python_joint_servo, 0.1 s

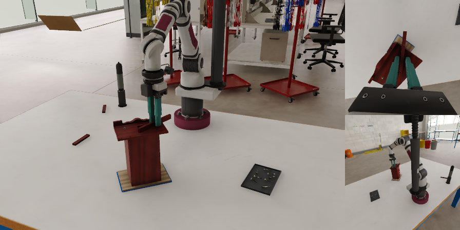R joints -4 29 85 -22 77 2, 438 31 205, 0 0 -100, 33 94 0, 17. Camera 1274 463 649, -83 -37 -41, -40 92 -2
arm.servo_j([-0.072, 0.511, 1.488, -0.385, 1.352, 0.029])
arm.gripper.move(0.017)

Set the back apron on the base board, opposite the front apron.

arm.gripper.move(0.000)
